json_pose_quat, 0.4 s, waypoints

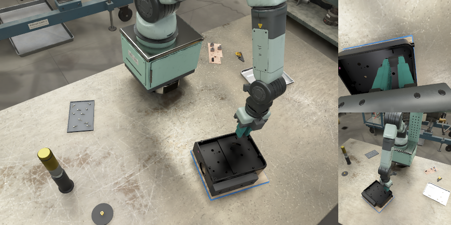R 453 37 112, 0 0 -100, 31 95 0, 18. Camera 662 -489 829, -46 40 -80, 57 82 8
{"arm": {"position": [0.453, 0.037, 0.112], "rotation": [0.001, -0.155, -0.988, -0.002], "gripper": 0.018}}

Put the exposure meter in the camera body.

{"arm": {"position": [0.453, 0.049, 0.096], "rotation": [0.001, -0.146, -0.989, -0.002], "gripper": 0.000}}
